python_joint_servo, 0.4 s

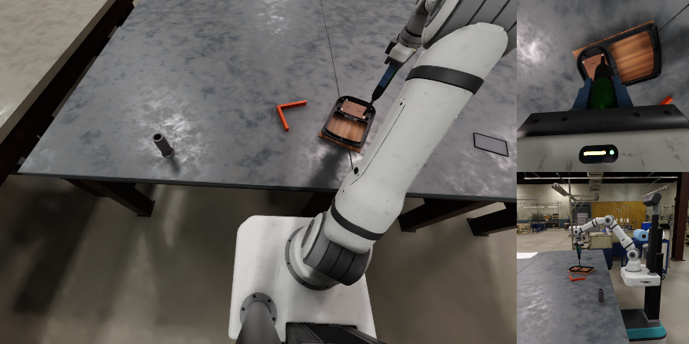R joints 25 32 81 0 67 -74, 604 -249 200, 0 0 -100, -75 66 0, 31. Torso joints 405. Base. Camera -11 153 658, 48 2 -88, 4 -100 0
arm.servo_j([0.432, 0.554, 1.422, 0.000, 1.162, -1.287])
arm.gripper.move(0.031)
torso.move(0.405)
base.move(0.000, 0.000, 0.000)

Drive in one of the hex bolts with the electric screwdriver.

arm.servo_j([0.436, 0.551, 1.433, -0.003, 1.155, -1.290])
arm.gripper.move(0.000)
